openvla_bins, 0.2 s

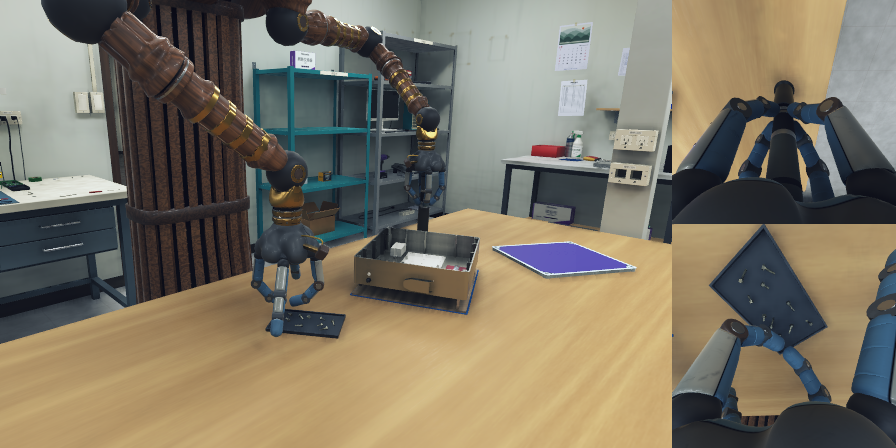R -102 170 964, -2 97 25, -100 -3 3, 5, tips 0 -13 163, 145 0 159, 0 12 162, -142 0 161. L 313 -83 1620, 1 97 25, -100 1 -1, 23, tips 0 21 178, 22 0 178, 0 -22 178, -21 0 178. Base. Camera 1198, 1 -97 -25

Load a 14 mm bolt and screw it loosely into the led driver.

128 128 128 128 128 128 7 128 128 128 129 128 127 128 128 128 126 128 126 128 128 128 128 128 128 10 129 128 128 128 130 126 128 128 128 127 130 129 128 128 128
